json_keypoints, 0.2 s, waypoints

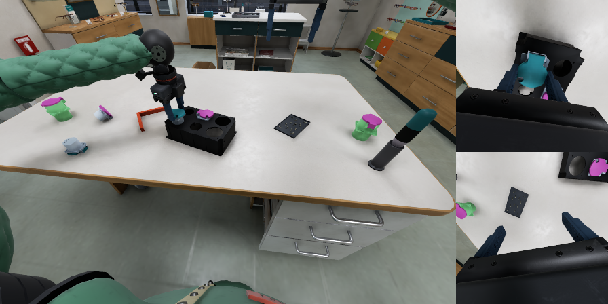R 739 -100 334, 0 -1 -100, 0 100 -1, 110. L 644 258 111, 6 -1 -100, 95 -31 6, 51. Base. Camera 142 11 449, 69 8 -72, 12 -99 0
{"right": {"points": [739.7, -99.6, 453.8, 739.5, -165.2, 334.2, 739.5, -35.2, 333.5]}, "left": {"points": [636.9, 259.2, 230.9, 677.9, 247.3, 113.3, 610.4, 269.0, 109.0]}, "base": [0.0, 0.0, 0.000]}

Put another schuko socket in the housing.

{"right": {"points": [739.4, -99.6, 454.0, 739.3, -165.2, 334.4, 739.3, -35.2, 333.7]}, "left": {"points": [646.3, 256.8, 227.2, 676.0, 248.1, 107.3, 617.7, 266.8, 107.2]}}
